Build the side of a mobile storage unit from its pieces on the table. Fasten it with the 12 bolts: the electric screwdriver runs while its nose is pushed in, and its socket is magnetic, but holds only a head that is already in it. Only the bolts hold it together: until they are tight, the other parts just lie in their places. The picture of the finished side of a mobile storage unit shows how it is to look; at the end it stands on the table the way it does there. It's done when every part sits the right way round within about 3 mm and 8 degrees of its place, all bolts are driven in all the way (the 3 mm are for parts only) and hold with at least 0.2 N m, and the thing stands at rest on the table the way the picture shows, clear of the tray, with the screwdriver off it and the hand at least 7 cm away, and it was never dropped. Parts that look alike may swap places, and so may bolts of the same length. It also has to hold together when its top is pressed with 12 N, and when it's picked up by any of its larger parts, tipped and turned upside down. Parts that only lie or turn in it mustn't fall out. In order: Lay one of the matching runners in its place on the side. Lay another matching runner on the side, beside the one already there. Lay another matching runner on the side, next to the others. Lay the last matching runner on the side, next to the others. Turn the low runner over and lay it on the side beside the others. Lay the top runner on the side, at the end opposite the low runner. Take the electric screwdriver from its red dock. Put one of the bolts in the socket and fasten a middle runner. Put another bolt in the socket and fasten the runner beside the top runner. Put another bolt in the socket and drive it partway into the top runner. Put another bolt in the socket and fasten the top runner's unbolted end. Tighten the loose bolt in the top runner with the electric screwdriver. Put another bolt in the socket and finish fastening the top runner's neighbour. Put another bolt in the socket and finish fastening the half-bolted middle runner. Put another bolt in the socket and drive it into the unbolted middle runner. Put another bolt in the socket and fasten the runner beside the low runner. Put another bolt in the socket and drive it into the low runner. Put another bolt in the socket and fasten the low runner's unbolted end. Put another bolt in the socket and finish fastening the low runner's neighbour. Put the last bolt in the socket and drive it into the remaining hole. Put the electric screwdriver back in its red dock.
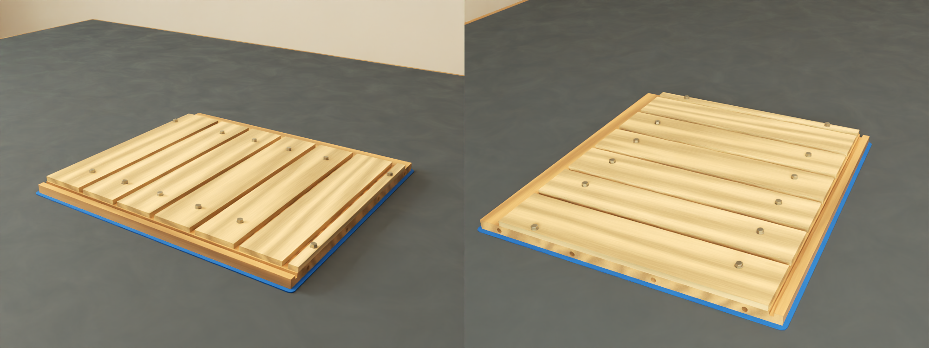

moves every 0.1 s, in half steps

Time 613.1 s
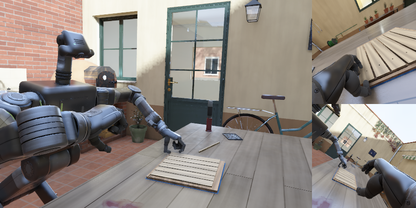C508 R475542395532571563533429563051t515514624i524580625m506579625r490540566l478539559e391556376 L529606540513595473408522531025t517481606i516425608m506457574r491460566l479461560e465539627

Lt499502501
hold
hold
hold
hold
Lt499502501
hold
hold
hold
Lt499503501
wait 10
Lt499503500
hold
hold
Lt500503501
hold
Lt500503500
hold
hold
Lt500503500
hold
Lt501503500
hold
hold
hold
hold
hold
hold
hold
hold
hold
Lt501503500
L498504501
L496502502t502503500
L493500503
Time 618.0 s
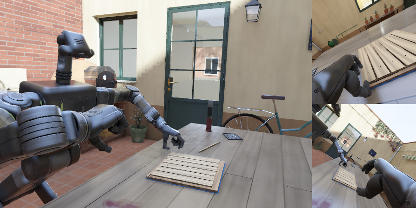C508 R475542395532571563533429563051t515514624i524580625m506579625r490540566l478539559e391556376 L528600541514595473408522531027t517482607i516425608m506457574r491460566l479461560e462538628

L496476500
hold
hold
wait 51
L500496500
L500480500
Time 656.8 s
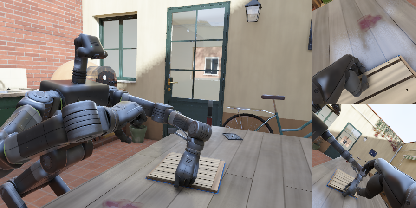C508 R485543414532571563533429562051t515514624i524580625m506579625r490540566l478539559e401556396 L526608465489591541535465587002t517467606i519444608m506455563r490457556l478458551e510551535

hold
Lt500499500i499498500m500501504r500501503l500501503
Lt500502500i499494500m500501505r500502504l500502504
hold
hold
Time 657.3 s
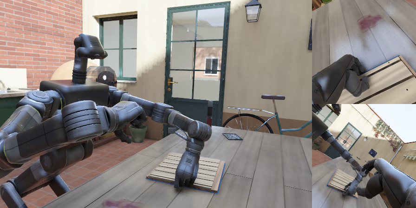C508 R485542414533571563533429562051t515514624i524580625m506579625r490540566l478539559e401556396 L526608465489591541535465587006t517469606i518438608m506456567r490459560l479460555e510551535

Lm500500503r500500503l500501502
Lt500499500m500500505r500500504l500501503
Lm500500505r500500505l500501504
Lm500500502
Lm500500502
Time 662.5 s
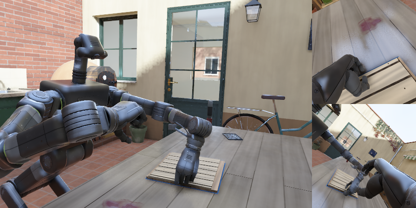C508 R485543414533571563533429562051t515514624i524580625m506579625r490540566l478539559e401556396 L526604465489591541535465587007t517468606i518437608m506457574r490459566l478461559e511550535

R497476504e523510515 L499476503e484502490
R496458506499500498500e535500527 L499458503497500499500e470494484
R496446506e539482534 L497446504e457474476
R495442504e537464535 L497442504e451450468
R499444503e535454536 L497444504e449438465
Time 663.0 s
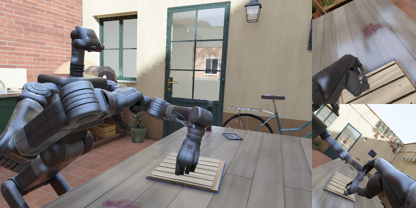C508 R485532414533570563532429563051t515514624i524580625m506579625r490540566l478539559e408554402 L527593465489591540535466587007t517468606i518437608m506457574r490459566l478461559e504545532

R503448501e533452535 L497450504e451432464
R504460503e530458534 L497460504e454436465
R502474504e526470532 L498474505500500500500e461452470
R501492502501500502500e522488523 L496492506
L497500504
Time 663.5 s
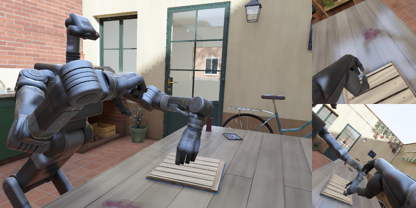C508 R485523414533570563532429562051t515514624i524580625m506580625r490540566l478539559e415546409 L526585465488591540535466587007t517468606i518437608m506457574r490459566l478461559e495532525

hold
hold
hold
hold
hold
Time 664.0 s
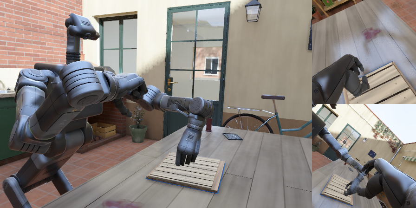C508 R485524414532570563533429562051t515514624i524580625m506580625r490540566l478539559e416546409 L527586465489591541535465587007t517468606i518437608m506457574r490459566l478461559e495532525

hold
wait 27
Rt500499500i500502501m500501500
Rt500492501i499509502m500506501r500499508l501499503
Rt500483501i498515501m499515501r499502529l501498520
Rt500478499i497520499m498522500r497531552l498515542
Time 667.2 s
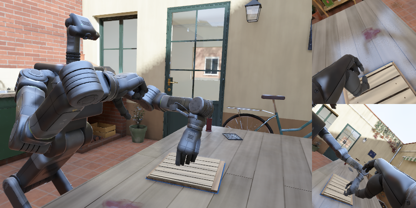C508 R485524414532570563533429562075t515502625i523593627m506590626r490539586l480536573e416546409 L527585465489591541535465587007t517468606i518437608m506457574r490459566l478461559e495532525

Rt500482498i498514498m498520499r497557546l493550543
Ri499509498r498555525l491561523
Rr500534504l494546501
Rr500516498l500521494
Rr500510498l501508496
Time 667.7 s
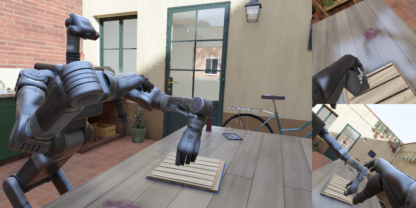C508 R485524414532570563533429562096t515488623i521606624m504606625r487600623l471600605e416546409 L527585465489591541535465587007t517468606i518437608m506457574r490459566l478461559e495532525

Rl501504498
hold
hold
hold
R504500509495502498500 L501494511499496498500
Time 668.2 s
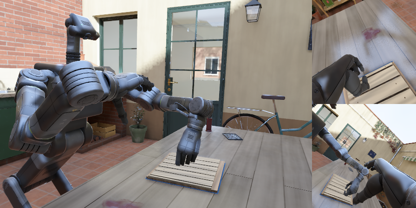C508 R485524414532570563533429562096t515488623i521606624m504606625r487607621l472604602e416546409 L527585465489591541535465587007t517468606i518437608m506457574r490459566l478461559e495532525

R520512523484508494500 L506488526496490495500
R535522536475512490500 L511484541495484494500
R542524542470514488500 L513482549495480494500
R549528545464518484500 L515478557492474493500e530542585
R560540555455522480500 L516470574489464492500e535538614
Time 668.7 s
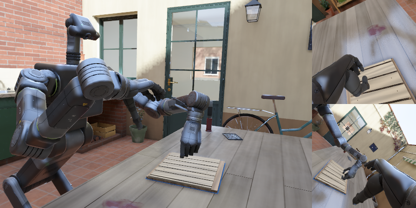C508 R497531422547580538535444575096t515488623i521606624m504606625r487607621l472604602e415551411 L530581476488594533516469594007t517468606i518437608m506457574r490459566l478461559e503545543

R568550563449524478500 L519468589488460490500
R568554563447526477500 L522468591488458488500
R567556561447528477500 L523466589488458488500
R568558563447528477500 L525460588488458488500
R570558566447526477500 L526460590488458488500
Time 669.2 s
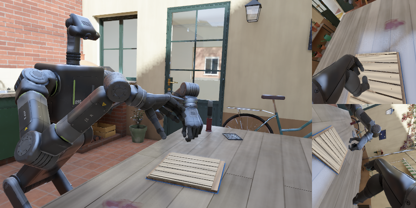C508 R516546436565574485547476585096t515488623i521606624m504606625r487607621l472604602e415561417 L537572498489598517476481595007t517468606i518437608m506457574r490459566l478461559e506553573

R573558569447526477500 L524462591489458487500
R578560569444526476500e537544567 L524466591489458486500e488502595
R580560568446526475500 L523468589489458486500
R579562566446526475500 L523466589488458488500
R574564562445528478500e538530579 L521466590488458488500
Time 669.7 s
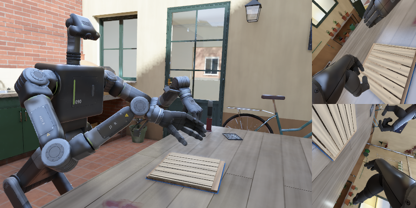C508 R537561451568542440564505577096t515488623i521606624m504606625r487607621l472604602e425571435 L544564522497600503440496580007t517468606i518437608m506457574r490459566l478461559e503554598

R574562560445528478500 L513474567491470491500
R576562561444526476500e549514596 L504486531497486495500
R558548547458518483500e539502572
R526522521480508490500
hold
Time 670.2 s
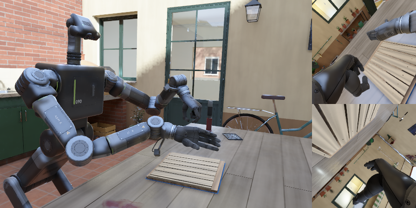C508 R551570461560508421577519561096t515488623i521606624m504606625r487607621l472604602e434574453 L546562528501600500432500574007t517468606i518437608m506457574r490459566l478461559e500553606

hold
L496496500500500500500
hold
B501505505
B502512514
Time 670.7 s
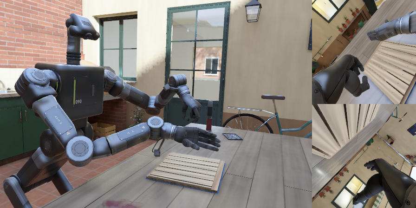C508 R551571462561508421577518561096t515488623i521606624m504606625r487607621l472604602e435574454 L545561529501600501432500573007t517468606i518437608m506457574r490459566l478461559e500553607

B504520523
B505529531
B506536539
B507542547
R499496503 B508548553
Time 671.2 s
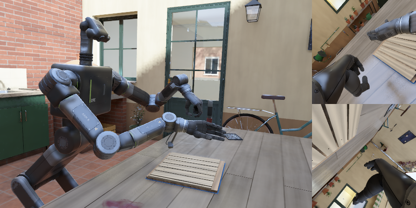C508 R571571501572508431567518572096t515488623i521606624m504606625r487607621l472604602e454574473 L556561567500600501422500562007t517468606i518437608m506457574r490459566l478461559e499553633

B509552557
B509557563
B509560566
B509561567
B509563569
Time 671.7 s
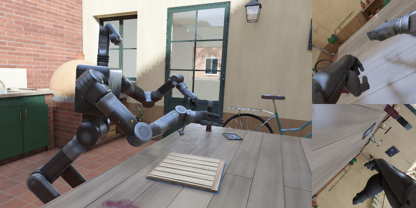C508 R590571564585508448550519585096t515488623i521606624m504606625r487607621l472604602e484574513 L560562624500600500410500544007t517468606i518437608m506457574r490459566l478461559e489553680

B509562568
B509561567
B508558564
B508554559
B508549554
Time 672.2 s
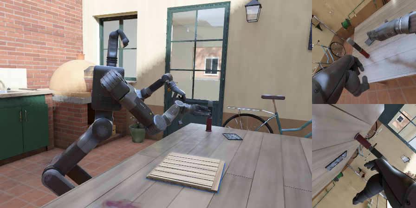C508 R592571643596508473525519595096t515488623i521606624m504606625r487607621l472604602e503574562 L548562693500600500402500518007t517468606i518437608m506457574r490459566l478461559e467553725

B507544549
B506537541
B505530533
B504522525
B503514516
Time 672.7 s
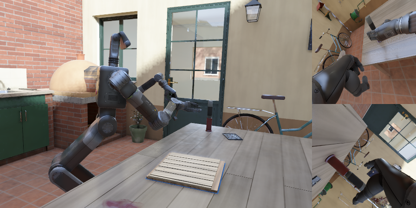C508 R586571682599508486512519597096t515488623i521606624m504606625r487607621l472604602e508574592 L535562726500600500400500505007t517468606i518437608m506457574r490459566l478461559e449553748

B502506507
hold
hold
hold
hold
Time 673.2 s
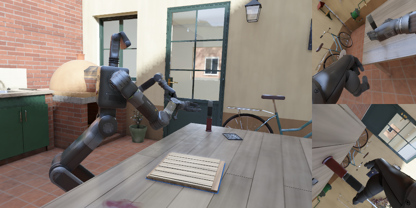C508 R586571683599508487512518598096t515488623i521606624m504606625r487607621l472604602e509574595 L534561726500600501400500504007t517468606i518437608m506457574r490459566l478461559e448553750

hold
hold
hold
hold
hold
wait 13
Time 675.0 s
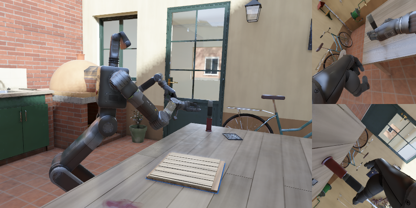C508 R586571683599508487512519598096t515488623i521606624m504606625r487607621l472604602e508574595 L534561727500600501400500504007t517468606i518437608m506457574r490459566l478461559e447553750

R505498497
R526500494
R548500490
R557504485
R557506485
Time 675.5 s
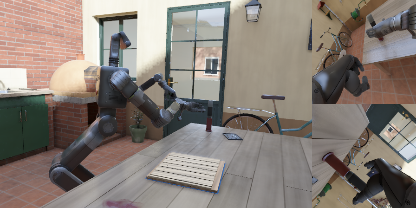C508 R596572682599508486512519598096t515488623i521606624m504606625r487607621l472604602e511571595 L534562727500600501400500504007t517468606i518437608m506457574r490459566l478461559e447553750

R554504487
R549500492
R547502491
R544502490
R542502491
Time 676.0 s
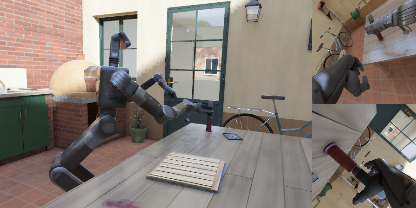C508 R609573679599508486512519598096t515488623i521606624m504606625r487607621l472604602e515566597 L534561727500600501400500504007t517468606i518437608m506457574r490459566l478461559e447553750

R540502492
R540500492
R539500492
R522498496
hold
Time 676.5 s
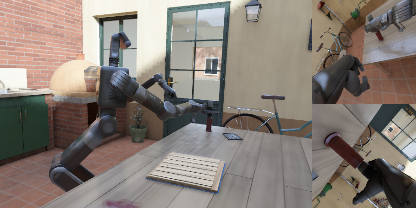C508 R617574678599508487512519598096t515488623i521606624m504606625r487607621l472604602e518560601 L534562727500600501400500504007t517468606i518437608m506457574r490459566l478461559e447553750

R498498496
hold
hold
R501496497
R505496496
R507496497
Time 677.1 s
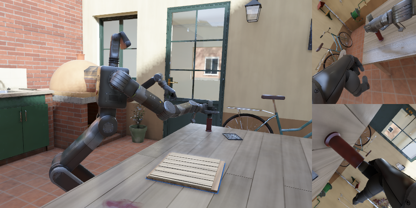C508 R618574678599508487512519598096t515488623i521606624m504606625r487607621l472604602e518560601 L534561727500600501400500504007t517468606i518437608m506457574r490459566l478461559e447553750

R507496497
R507498497
R507498497
R507498497e508486503
R506498495
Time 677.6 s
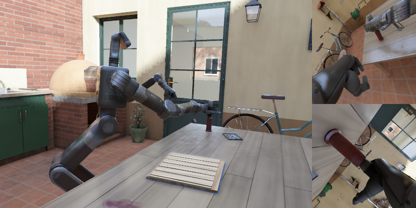C508 R620574678599508487512519598096t515488623i521606624m504606625r487607621l472604602e519558602 L534561727500600501400500504007t517468606i518437608m506457574r490459566l478461559e447553750

R506498495
R506500495
R498498496
hold
R498498496
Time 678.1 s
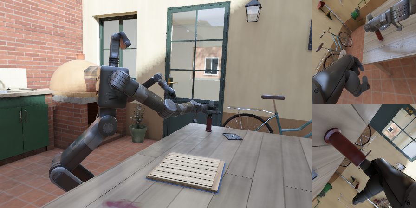C508 R621574678599508487512518598096t515488623i521606624m504606625r487607621l472604602e520557602 L534561727500600501400500504007t517468606i518437608m506457574r490459566l478461559e447553750

hold
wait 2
Rt501501500i500498501
Rt505513503i500473503m500489501r500496501
Rt513541502i499442486m501454489r501471500l501487506
Rt514562490i499438455m501439464r502435475l504454503
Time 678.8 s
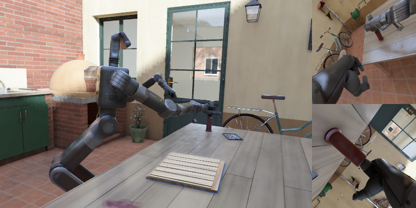C508 R621574678599508487512519598064t520503626i521574626m504588625r488597623l472601604e520557602 L534561727500600501400500504007t517468606i518437608m506457574r490459566l478461559e447553750

Rt512557482i500466441m501451444r503438448l507434477
Rt507536481i500495458r502464443l505451450
Rt504516487i500503481r500494463l501481451
Rt503509490i500505486m500500490r500502484
Rt501507493i501507487m500501489r500503484l499504483
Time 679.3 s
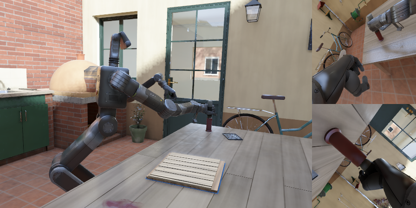C508 R621574678599508487512518598000t534558607i520537574m505538576r490534573l478534571e520557602 L534562727500600500400500504007t517468606i518437608m506457574r490459566l478461559e447553750

Rt501503497i501507485m500501488r500504484l500503483
R498488496i501509486m500502487r500505483l500504481
R497472495t500503498i501509485m501502486r500506482l500506480
R497452495t499503499i501510485m501503485r500507481l500507479
R499440498t499504498m501504485r500508480l500509478
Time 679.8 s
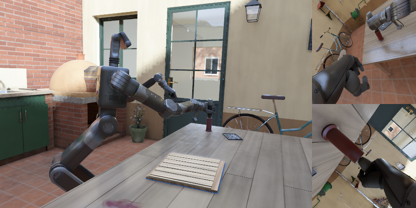C508 R621571677599508486512519598000t535562604i520537573m505537574r490533571l478533570e521556600 L535562727500600501400500504007t517468606i518437608m506457574r490459566l478461559e447553750

R498434501t499505498i501510485m500505484r500509480l500509477
R498430501t499505497i501510484m500506483r499510481
R497424499t499506496r499510480l499510478
R497418499t499506496l499510477
R497416499t499507496i501510484m500506483r499510479
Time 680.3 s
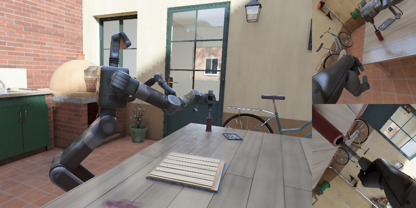C508 R621552678599508487512519598000t535563603i520536572m506536573r491532570l479531569e526549598 L534562727500600500400500504007t517468606i518437608m506457574r490459566l478461559e447553750

R498418501t498507496r499510480l499510476
R498438501i501510484m500506483r499510479l499510477
R499468498t499504498m500506482
Rt499502499i501510484l499511477
R498496496501500502500m500506482r499511479l499511476
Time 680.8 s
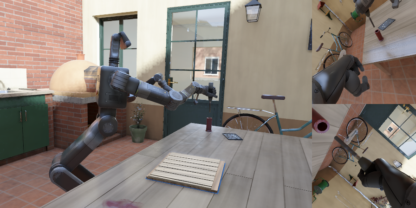C508 R621540678599508487512519598000t535563603i520536572m506535572r491531570l479530569e528543598 L534562727500600501400500504007t517468606i518437608m506457574r490459566l478461559e447553750

Ri501510484r499511478
Rt499503498m500507482
Rr499511478l499511476
Ri501511484
Rt499503499
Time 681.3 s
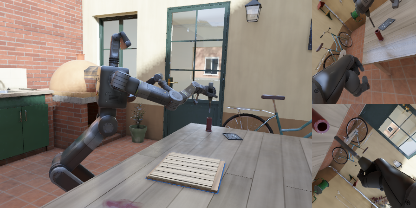C508 R621540678599508487512519598000t536562603i520535571m506534571r491530569l480529568e528543598 L534561727500600501400500504007t517468606i518437608m506457574r490459566l478461559e447553750

hold
Rr499512478
hold
hold
hold
Rm499508482
hold
Ri501512485
hold
hold
hold
Rm499508483
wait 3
Ri500512486
Rr498512478
hold
Rt498504497
Rt498505497l498512477
hold
Rt498505497i501512486
Rt498506497r499512478
Rt498506496
Rt498507496
hold
Rt497507496
Rt497508496
Rt497508495m500508483
hold
Rt498508495
hold
R490504471t498509495
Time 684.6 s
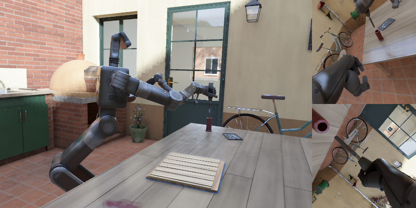C508 R620540678599508487512519598000t535564603i519535571m506534571r491530568l479528568e528543598 L534562727500600500400500504007t517468606i518437608m506457574r490459566l478461559e447553750

R478516433499498503500
R472526400499496503500t497509494
R466526390499496503500
R464526393499496503500
R462524398499496503500t497509494i502511486
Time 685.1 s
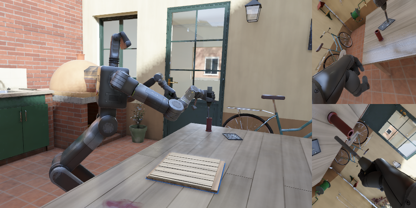C508 R613547656599509490508519598000t535564602i519535571m506534571r491529568l479528567e527553572 L535561726500600501400500504007t517468606i518437608m506457574r490459566l478461559e447553750

R463522400498496501500m499508484
R467522400498496501500t498510493
R469524399t498507495
R469524395499498503500t499503498
R475518421499498503500
